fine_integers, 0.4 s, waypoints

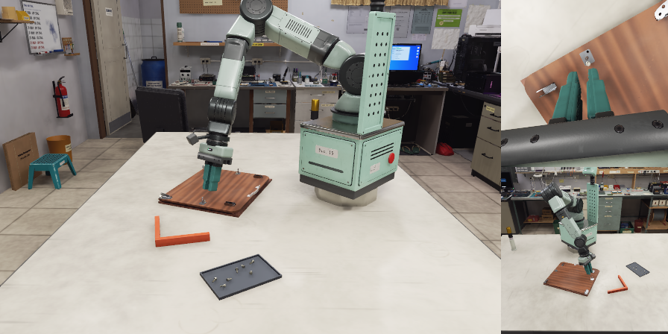R 231 366 63, -5 28 -96, 99 13 -2, 13. Camera -596 1012 487, 67 -66 -33, -70 -72 1
23100,36634,6333,-19216,-21747,-2562,1281

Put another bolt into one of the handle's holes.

19398,37990,6824,-23202,-17150,141,880
